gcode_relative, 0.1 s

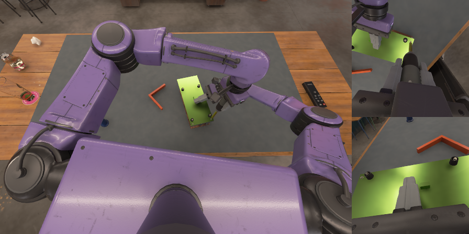R 463 -58 88, -33 81 -48, 92 38 0, 0. L 371 -147 257, 0 1 -100, -86 -50 0, 33. Base. Camera 105 8 726, 36 5 -93, 14 -99 0

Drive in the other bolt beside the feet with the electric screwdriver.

T1 G91 G1 X0.0 Y0.0 Z0.0 A0.0 B0.0 C0.0 S0.1
T2 G91 G1 X0.6 Y0.8 Z-3.7 A0.0 B0.0 C0.0 S23.5
